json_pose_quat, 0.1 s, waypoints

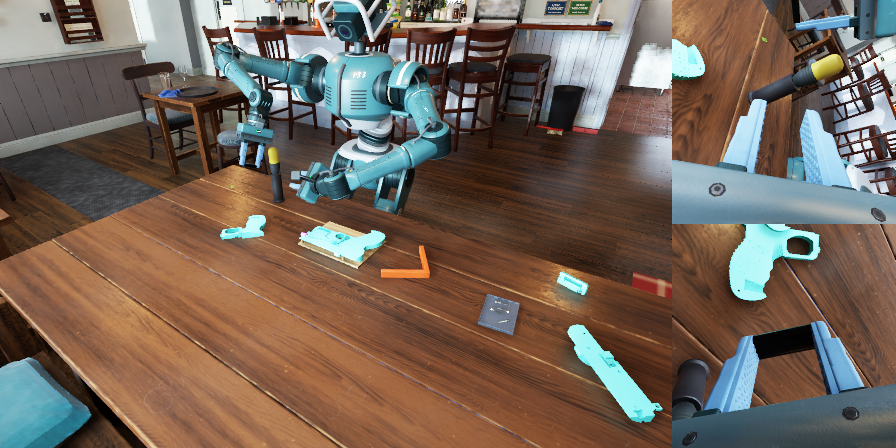R 467 -147 961, 40 0 -92, 84 -39 37, 44. L 468 61 948, -26 -93 -25, -72 1 69, 30. Base. Camera 1280 825 1443, -69 -52 -51, -59 80 -3
{"right": {"position": [0.467, -0.147, 0.961], "rotation": [0.112, 0.816, 0.540, 0.169], "gripper": 0.044}, "left": {"position": [0.468, 0.061, 0.948], "rotation": [0.592, 0.686, -0.395, 0.150], "gripper": 0.030}, "base": [0.000, 0.000, 0.000]}

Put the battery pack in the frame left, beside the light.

{"right": {"position": [0.455, -0.066, 0.954], "rotation": [0.167, 0.792, 0.529, 0.254], "gripper": 0.034}, "left": {"position": [0.464, 0.043, 0.938], "rotation": [0.585, 0.698, -0.388, 0.140]}}
